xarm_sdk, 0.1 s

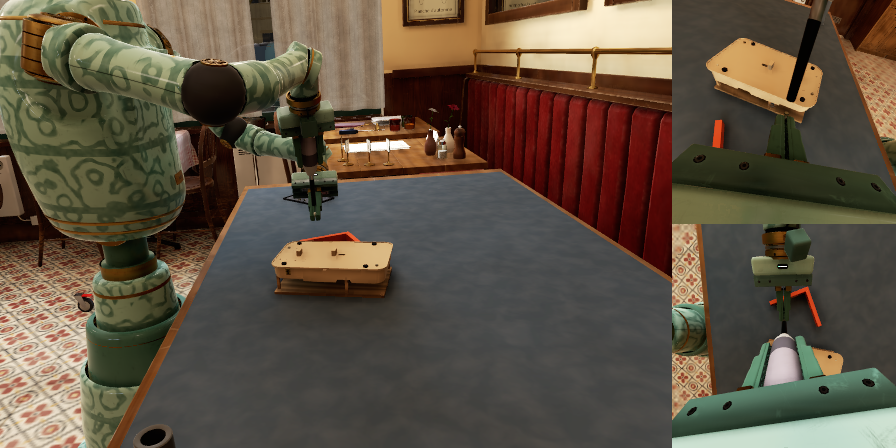R 447 -47 246, 1 35 -94, 99 16 7, 33. L 449 14 102, -4 -84 -54, -100 4 0, 2. Base. Camera 474 -1170 465, 2 95 -31, 100 -4 -6
right.set_servo_cartesian([447.2, -47.0, 245.7, 176.0, -20.2, 100.3])
right.set_gripper_position(256)
left.set_servo_cartesian([448.6, 14.2, 101.8, 179.7, -57.2, -92.0])
left.set_gripper_position(13)
base.move(0.0, 0.0, 0.0)

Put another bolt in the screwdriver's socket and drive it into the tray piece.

right.set_servo_cartesian([447.7, -47.0, 241.2, 176.0, -20.3, 100.4])
right.set_gripper_position(181)
left.set_servo_cartesian([448.5, 14.2, 101.9, 179.7, -57.2, -92.1])
left.set_gripper_position(3)
base.move(0.1, 0.2, 0.0)
